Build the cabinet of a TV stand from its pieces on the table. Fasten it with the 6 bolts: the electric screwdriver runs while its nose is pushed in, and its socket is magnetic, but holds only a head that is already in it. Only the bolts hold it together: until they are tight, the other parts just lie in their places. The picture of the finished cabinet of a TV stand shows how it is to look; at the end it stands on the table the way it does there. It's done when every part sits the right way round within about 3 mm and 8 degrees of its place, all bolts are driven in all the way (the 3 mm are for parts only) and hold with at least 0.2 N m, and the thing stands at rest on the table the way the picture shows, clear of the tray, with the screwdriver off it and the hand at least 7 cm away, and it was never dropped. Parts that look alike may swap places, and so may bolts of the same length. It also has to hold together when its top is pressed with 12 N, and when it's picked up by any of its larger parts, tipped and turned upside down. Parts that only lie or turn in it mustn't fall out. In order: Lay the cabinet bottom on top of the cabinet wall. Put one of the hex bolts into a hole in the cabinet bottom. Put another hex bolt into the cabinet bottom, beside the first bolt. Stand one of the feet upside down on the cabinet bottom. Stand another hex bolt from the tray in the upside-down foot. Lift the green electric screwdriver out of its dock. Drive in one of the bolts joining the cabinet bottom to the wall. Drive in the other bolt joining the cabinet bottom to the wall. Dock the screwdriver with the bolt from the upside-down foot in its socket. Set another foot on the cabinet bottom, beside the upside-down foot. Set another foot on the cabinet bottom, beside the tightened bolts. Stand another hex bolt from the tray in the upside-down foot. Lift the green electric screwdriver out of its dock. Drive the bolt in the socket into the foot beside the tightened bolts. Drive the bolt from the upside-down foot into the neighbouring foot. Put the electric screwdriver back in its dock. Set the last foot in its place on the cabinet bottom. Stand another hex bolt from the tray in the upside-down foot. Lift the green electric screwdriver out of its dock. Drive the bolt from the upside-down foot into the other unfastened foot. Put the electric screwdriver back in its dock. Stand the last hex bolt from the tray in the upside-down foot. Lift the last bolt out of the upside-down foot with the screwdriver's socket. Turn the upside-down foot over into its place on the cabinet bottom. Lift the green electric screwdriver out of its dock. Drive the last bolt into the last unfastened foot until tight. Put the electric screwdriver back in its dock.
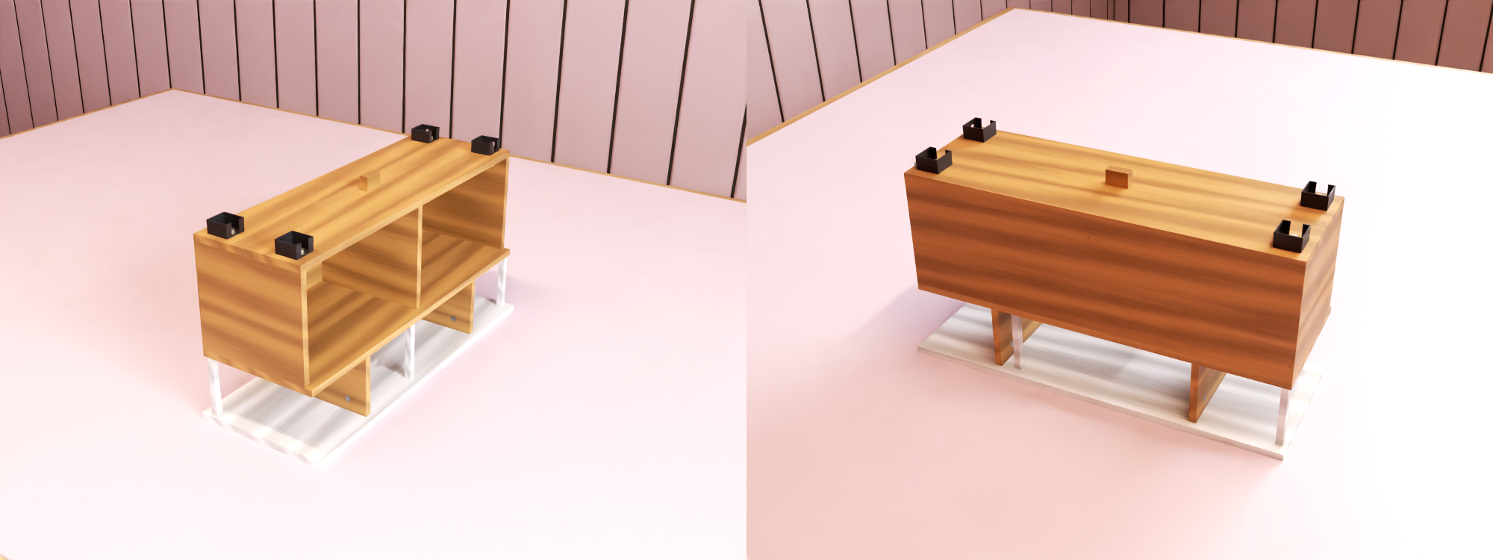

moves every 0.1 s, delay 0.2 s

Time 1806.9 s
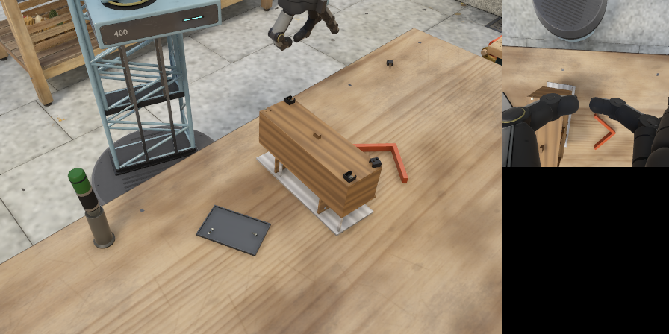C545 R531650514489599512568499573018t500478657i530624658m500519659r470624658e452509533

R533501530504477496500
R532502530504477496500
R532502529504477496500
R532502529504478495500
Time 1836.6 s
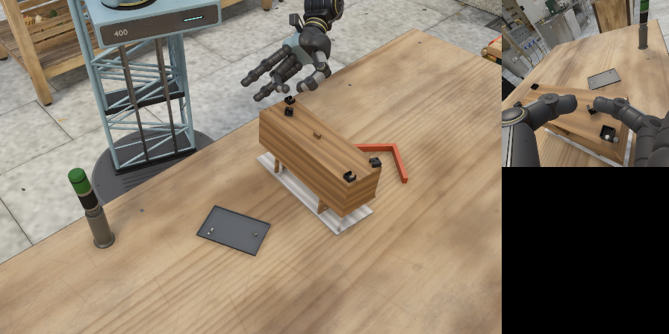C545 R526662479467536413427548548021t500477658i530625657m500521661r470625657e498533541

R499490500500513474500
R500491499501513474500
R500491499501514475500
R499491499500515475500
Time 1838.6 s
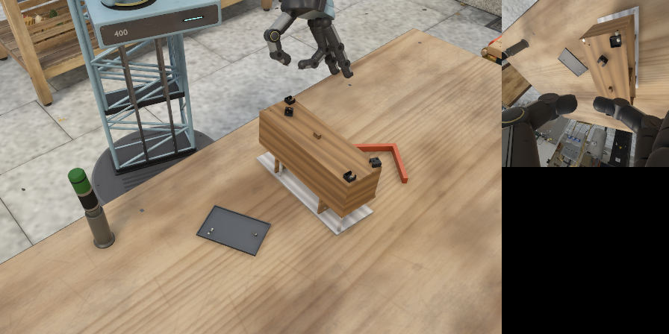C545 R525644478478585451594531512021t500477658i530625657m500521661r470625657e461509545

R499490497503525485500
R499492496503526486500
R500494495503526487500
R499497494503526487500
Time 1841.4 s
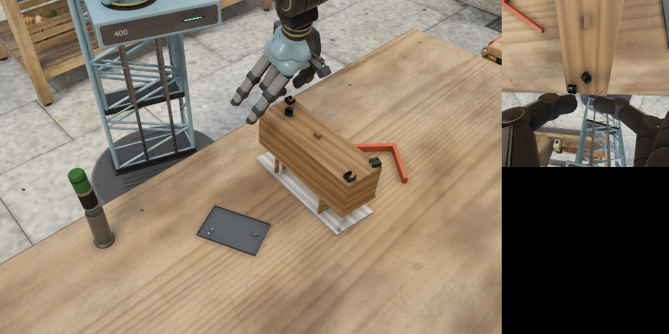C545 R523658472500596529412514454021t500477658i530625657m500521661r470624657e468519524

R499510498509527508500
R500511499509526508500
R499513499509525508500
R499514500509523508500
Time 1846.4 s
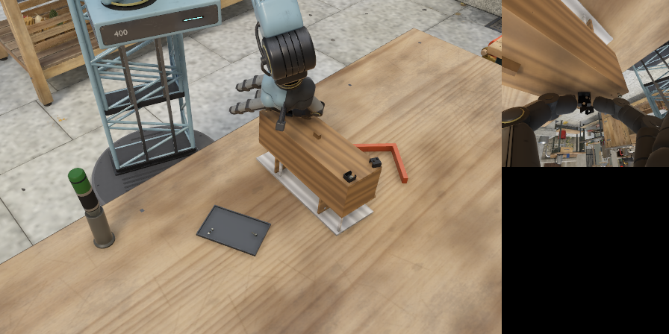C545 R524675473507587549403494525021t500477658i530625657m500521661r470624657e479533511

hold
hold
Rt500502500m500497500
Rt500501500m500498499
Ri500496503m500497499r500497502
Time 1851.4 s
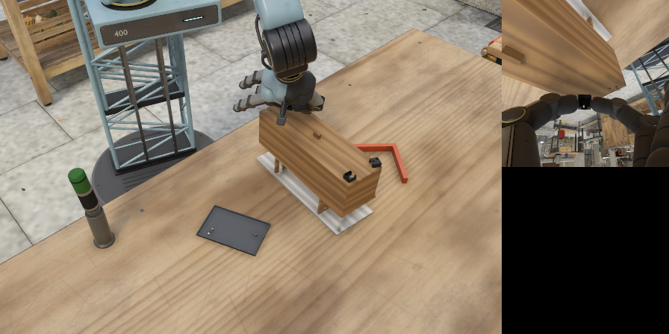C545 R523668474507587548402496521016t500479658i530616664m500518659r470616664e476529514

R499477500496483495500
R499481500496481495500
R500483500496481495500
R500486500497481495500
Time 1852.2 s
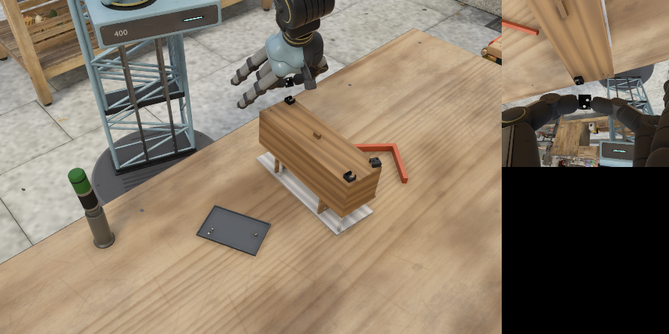C545 R523653474497592540405510471016t500479658i530616664m500518659r470616664e469521522

R500489501498481496500
R500489501498481496500
R500489501498481497500
R500489500498481497500
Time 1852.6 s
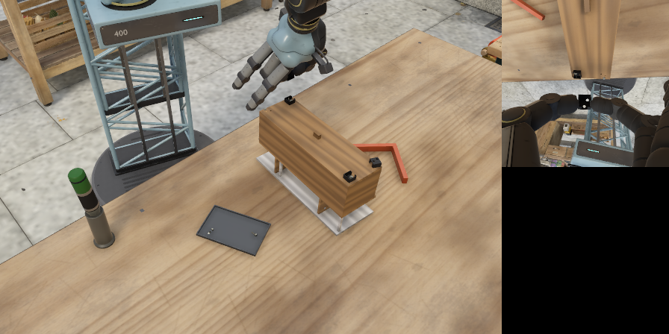C545 R523649474493593536415514448016t500479658i530616664m500518659r470616664e468520523

R500488501499480497500
R500487501499480497500
R500488500499481497500
R500488501500481497500
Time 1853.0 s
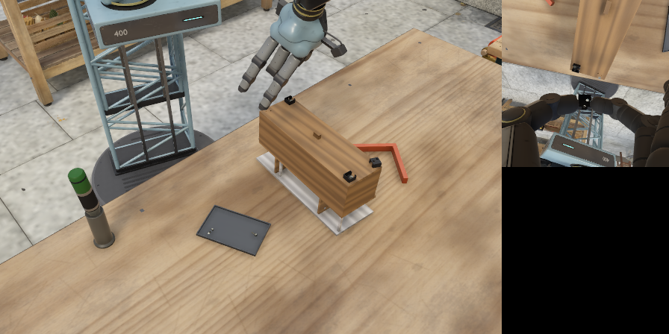C545 R523644474488594532434516427016t500479658i530616664m500518659r470616664e466518525

R500488501500480498500
R499488501500480498500
R499489501500480498500
R499489501501481499500
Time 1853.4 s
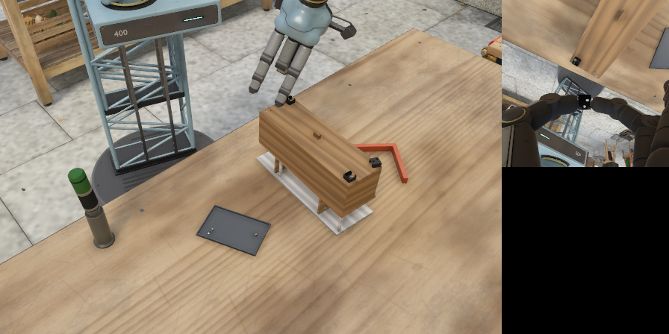C545 R523638474483595526461518410016t500479658i530616664m500518659r470616664e463515528

R500489500501481499500
R500488501501480499500
R499488501501480499500
R499488501501480500500
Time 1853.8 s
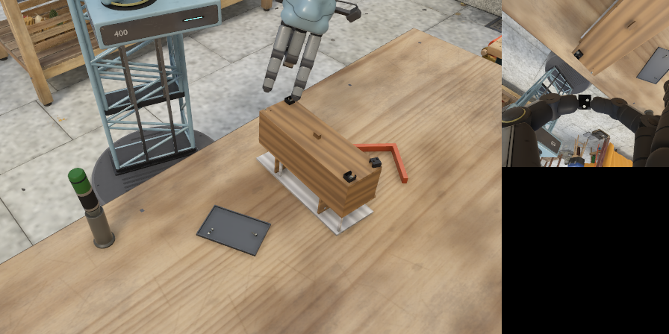C545 R523635474479595522484519403016t500479658i530616664m500518659r470616664e462515529

R499489501502480500500
R499489502502480500500
R498489501502481500500
R499489501503481501500
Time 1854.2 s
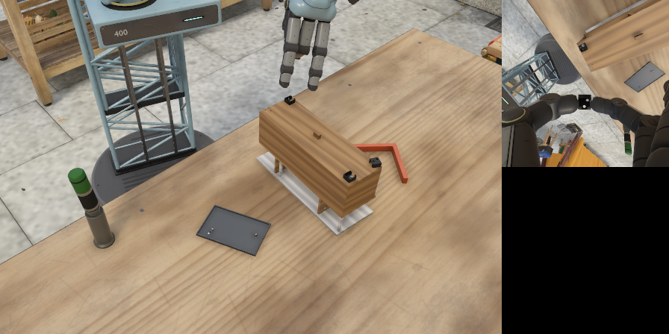C545 R522630475474595517513521403016t500479658i530616664m500518659r470616664e461513530

R498489501503481501500
R498490501503480501500
R497489501503480501500
R498489501503481502500
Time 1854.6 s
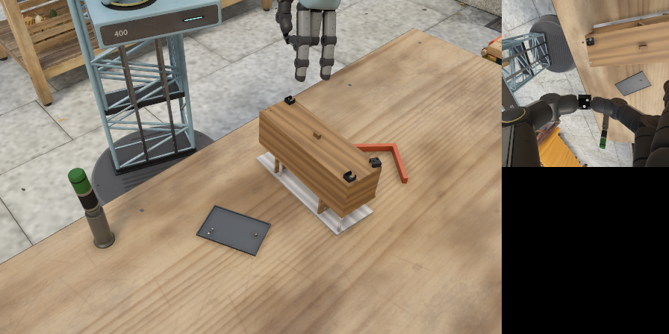C545 R521625475468594512542525413016t500479658i530616664m500518659r470616664e459512531

R498489501503481502500
R496490502504481502500
R494491502504481502500
R493496502504481503500
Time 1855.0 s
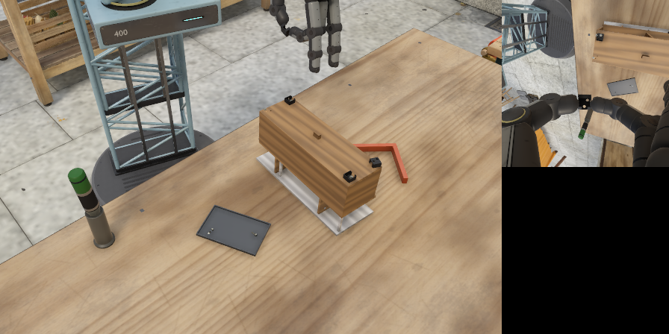C545 R520620476464593507564530429016t500479658i530616664m500518659r470616664e458511533

R492501503504481503500
R492506502505481503500
R494508502505481503500m500499500
R496510502505481504500
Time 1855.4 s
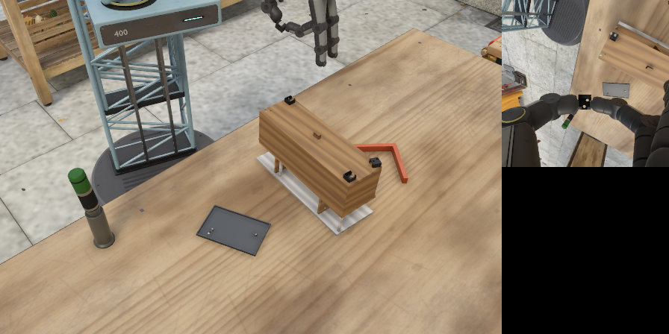C545 R517620476460592503578536448016t500479658i530616664m500518659r470616664e457511533

R498510501505482504500
R498511501505482504500
R498512501505481504500
R498512502506481504500m500498499
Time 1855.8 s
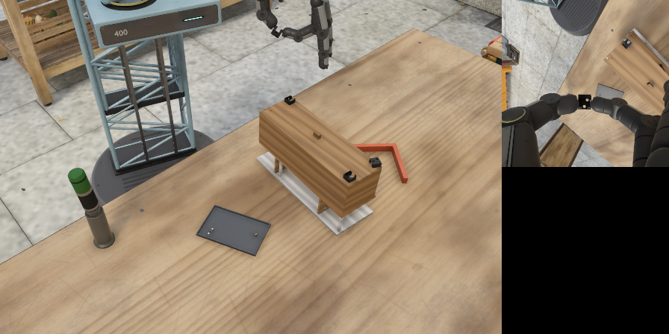C545 R516624477455589498586543473016t500479658i530616664m500518660r470616664e458511533

R498511501506482504500
R498511501506482505500
R499511501506482505500t500501500
R500512501506482506500
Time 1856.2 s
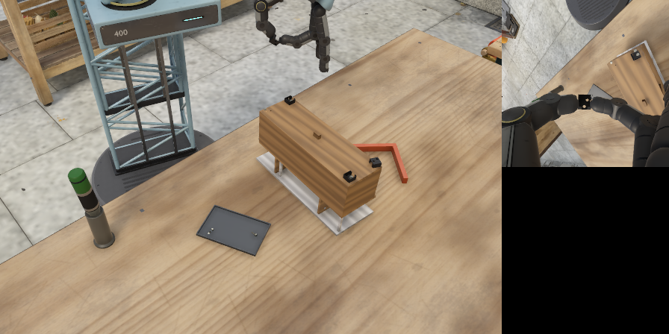C545 R515629477450586493586550504016t500479658i530616664m500518660r470616664e460513530

R499512501507482506500
R499511501507482506500
R499510500507483506500
R499511501507483506500
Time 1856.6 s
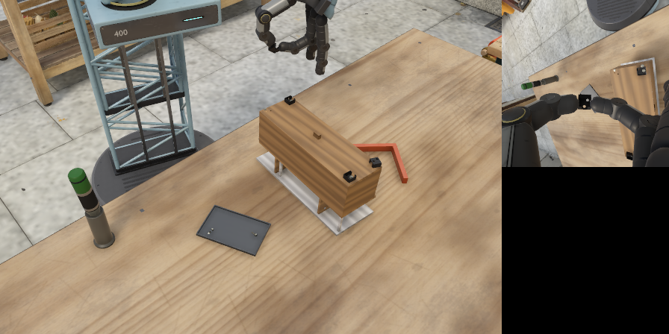C545 R514634477446583488577555531016t500479658i530616664m500518660r470616664e463515528

R499512501507483506500
R499511501507483506500
R500511501508483507500
R500511501508483508500
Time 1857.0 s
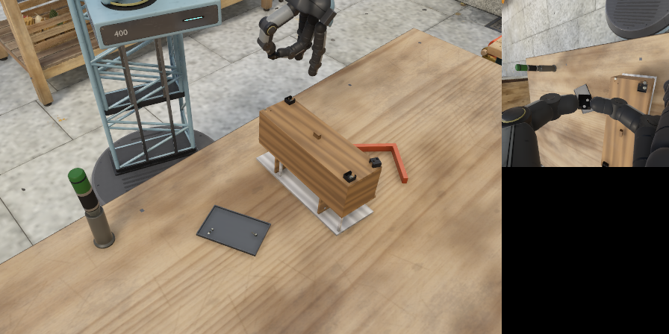C545 R514638478442580482562557554016t500479658i530616664m500518660r470616664e466517526

R499512501508484508500
R499511500508484508500
R499512500508484508500t500502499
R500512500508484508500
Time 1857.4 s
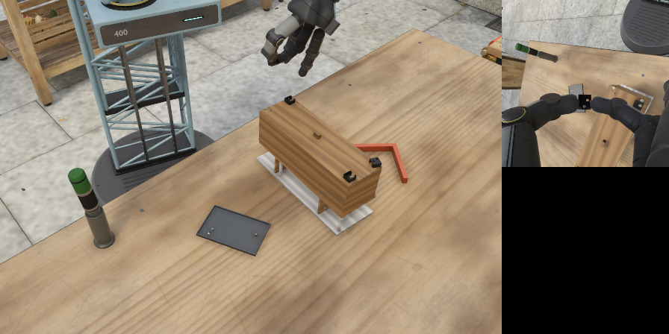C545 R514643478438575478540555573016t500479658i530616664m500518660r470616664e469520523

R500512501509484508500
R500512501509485509500
R499511500509485509500
R499511501509485509500
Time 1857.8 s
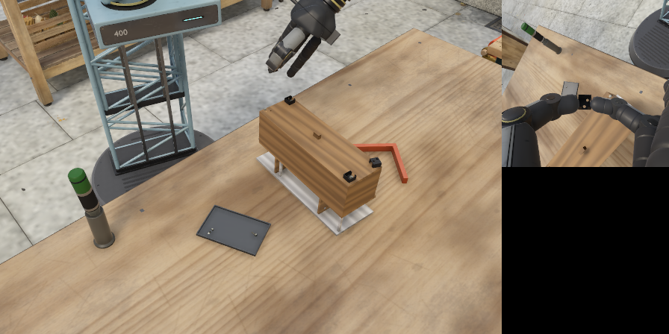C545 R514648478435571473516548586015t500479658i530616664m500518660r470616664e473524520

R499511501509485509500
R500512501509486510500
R500512500509486510500
R499512500509486510500
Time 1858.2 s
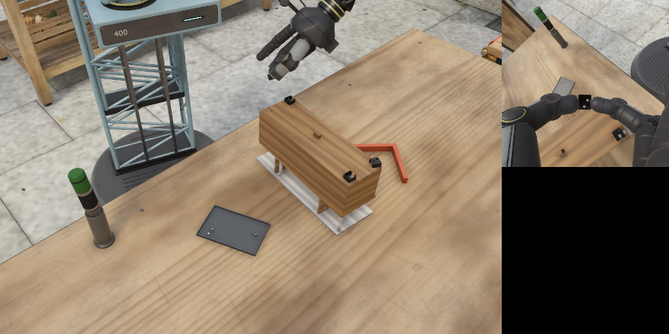C545 R513652478432566468491536593015t500479658i530616664m500518660r470616664e477528517

R499513501510486510500
R500515501510486511500
R499517500510486511500
R499519500509487511500
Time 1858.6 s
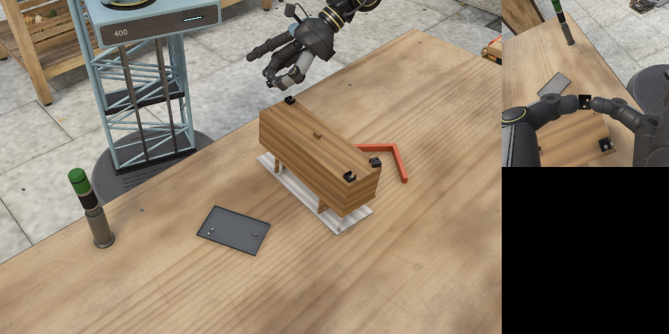C545 R513658478430561463468519593015t500479658i530616664m500518660r470616664e482533514

R499520501509488510500
R500523501508490509500
R499524501507492507500
R498518501504495505500e509515491
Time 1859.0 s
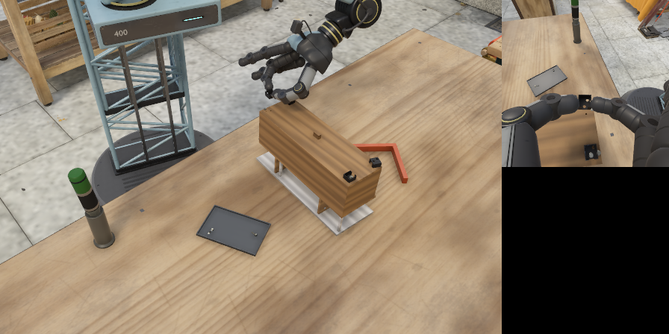C545 R513666478428556458451501587015t500479658i530616664m500518660r470616664e487540510

R499508501502497502500
hold
hold
hold
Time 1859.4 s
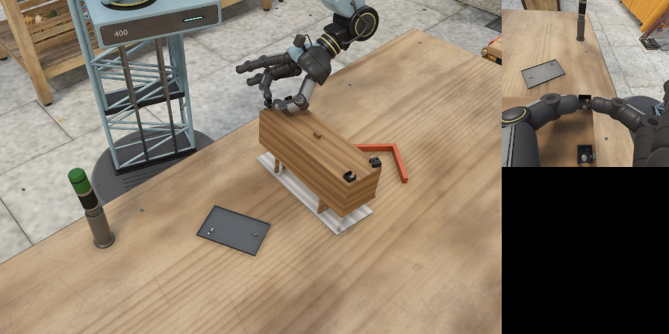C545 R513671478428554457447495584015t500479658i530616664m500518660r470616664e489544508

hold
R499501500
R499505499
R499510499
R500509499
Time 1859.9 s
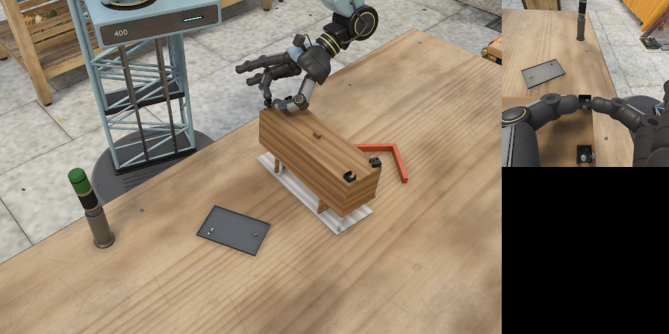C545 R512672478428554457447496584015t500479658i530616664m500518660r470616664e490544507

hold
hold
hold
hold
hold
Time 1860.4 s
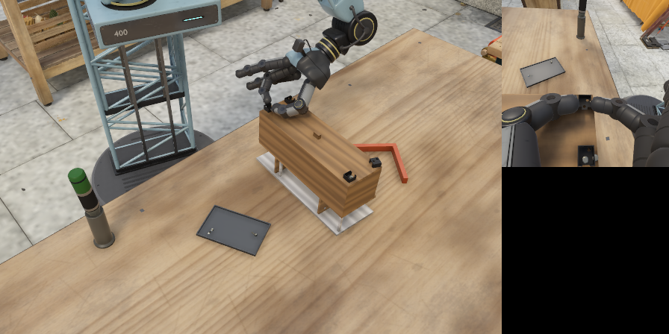C545 R512674478428554457447496584015t500479658i530616664m500518660r470616664e491546507

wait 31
R500501500
R500502500
R500502499
R500501499
R500501500t500501500
R500502500
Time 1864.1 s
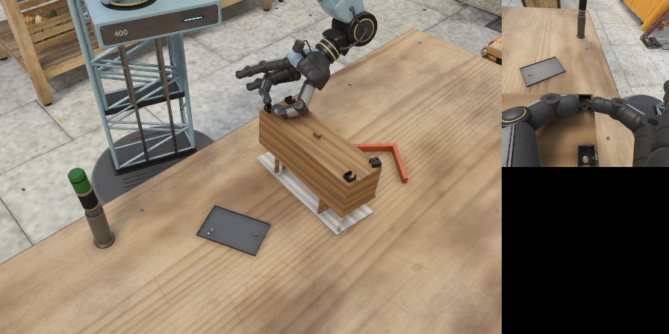C545 R513675478428554457447496584015t500479658i530616664m500518660r470616664e491546507

hold
R499501500
R499501500
hold
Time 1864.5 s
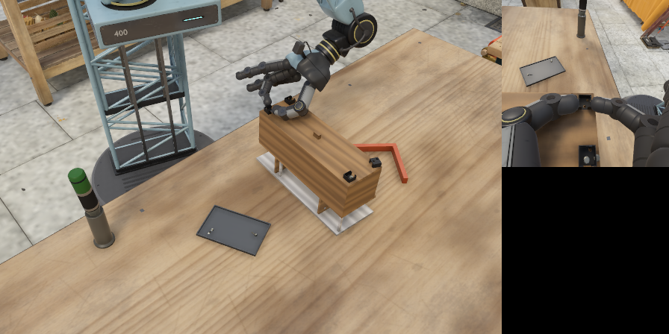C545 R513675478428554457447496584015t500479658i530616664m500518660r470616664e491547506

hold
R500500500
hold
hold
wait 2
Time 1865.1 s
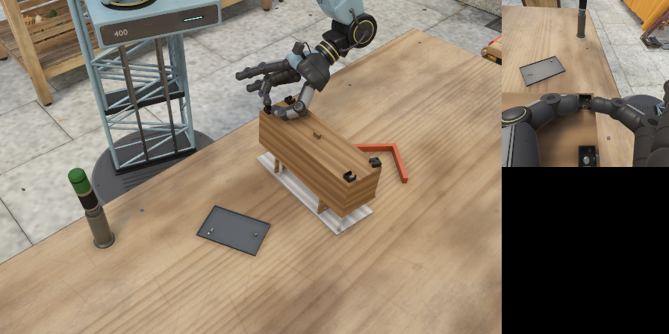C545 R513675478428554457447496584015t500479658i530616664m500518660r470616664e491547506

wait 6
Rt500501499
hold
hold
Rm500498500
hold
hold
hold
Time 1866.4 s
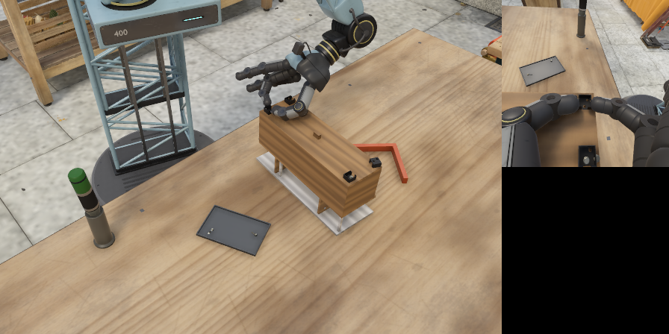C545 R513675478428554457447496584015t500479658i530616664m500518660r470616664e491547506

hold
hold
hold
hold
hold
Rt500501500m500498499
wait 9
Rm500499500
Rt500501500m500499500
Rt500499500m500501500
hold
Rt500498500m500502500
Rt500498500
Rt500495500m500505500
Rt500496500i500501499m500504500r500501499
Ri500505496r500505496
Rt500499500i500507495r500507495
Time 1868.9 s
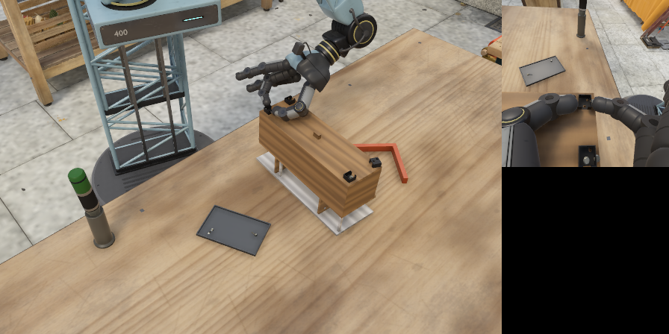C545 R513676478428554457447496584022t500476658i530616664m500521660r470616664e491547506

Ri500507495r500507495
R501498501i500505496
R502496501r500501499
R502494502r500501499
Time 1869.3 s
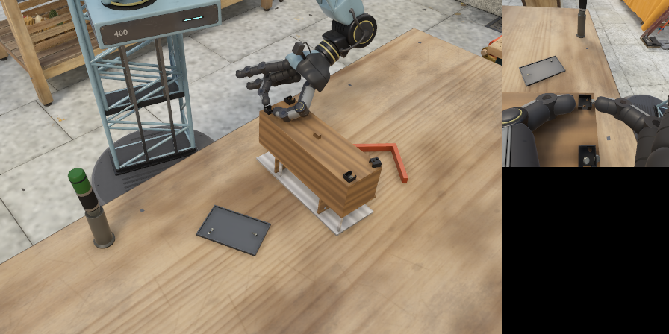C545 R513676478428554457447496584026t500474658i530623658m500523660r470624658e491547506

R501495502
hold
hold
hold
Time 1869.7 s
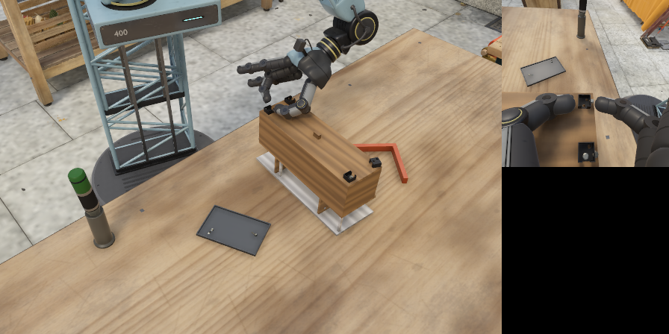C545 R513674479428554457447496584026t500474658i530624657m500523660r470623659e491546507

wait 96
R500499500t500501500m500499500
R502493500t500505500m500495500
R504485500
R504473498500501499500t500505500m500495500
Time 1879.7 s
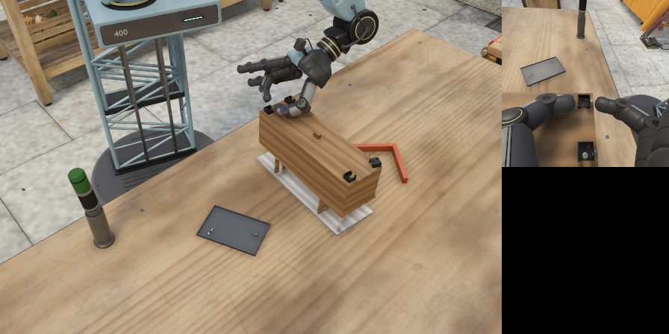C545 R513673479428554457447496584026t500474658i530624657m500523660r470623659e491546507

R502463494501503498500t500504500m500495500
R500454491502505497500m500496500
R499450490503507496500t500503500m500497500
R499448489504509495500t500499500m500499500
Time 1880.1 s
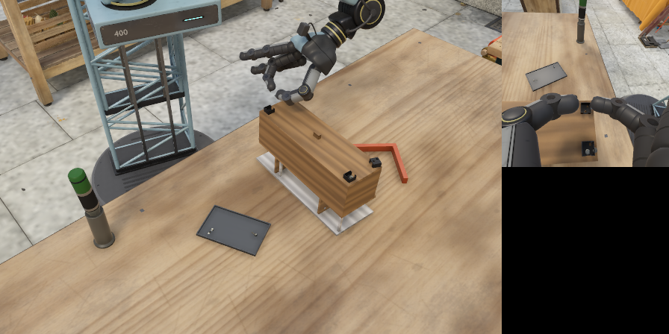C545 R515659477428557461450496586013t500480658i530624657m500516660r470623659e484537510

R498449488505511494500t500500499i500499501m500498499r500500499
R497452483505513493500t500500499i500497502m500497499r500499501
R497454479504513493500i500496503r500498501
R496459473504514492500t500501500i500497503r500499500
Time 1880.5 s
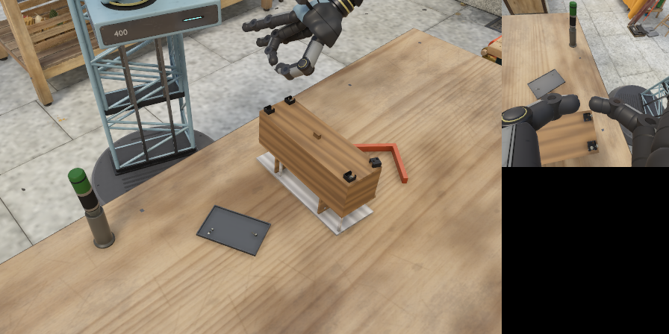C545 R514638472429565475462494592010t500480658i530623658m500514660r470620661e471527513

R494463468504514492500t500501500i500495504
R493471461503514491500t500502501i500504497m500502501r500505495
R493479456502514491500
R493489452502514491500t500502500r500505497
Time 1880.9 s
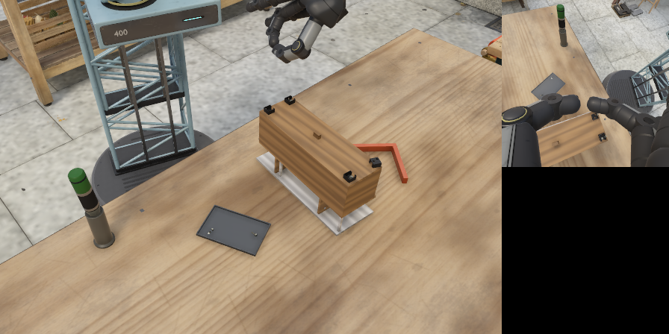C545 R512623460434575492480492598008t500481658i530619662m500513659r470620661e462524510

R493497450501514491500e489514472
R492507451500513491500
R492516455500513490500
R493526462499514490500
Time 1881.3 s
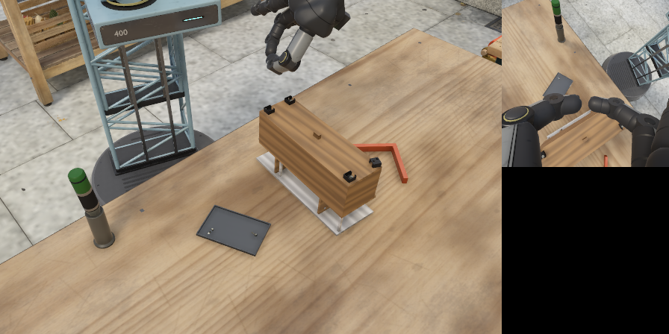C545 R510620443443582505497492600008t500483658i530624657m500514660r470625657e459527503

R493534467498514490500
R494540473498513490500
R495544478497513490500
R496546483496514490500
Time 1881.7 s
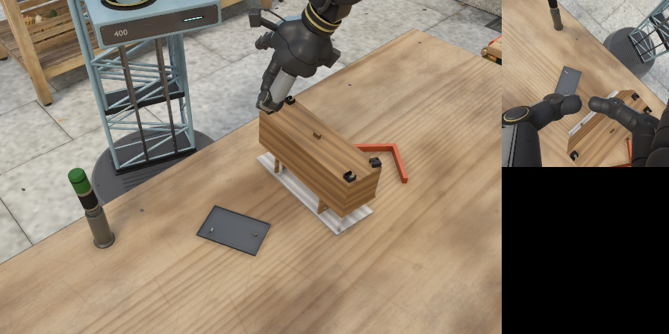C545 R507634426458589515518492598008t500483658i530624657m500514660r470625657e454536490

R495547486496514489500
R496546490496514489500
R497547493495514490500
R499548495494514490500
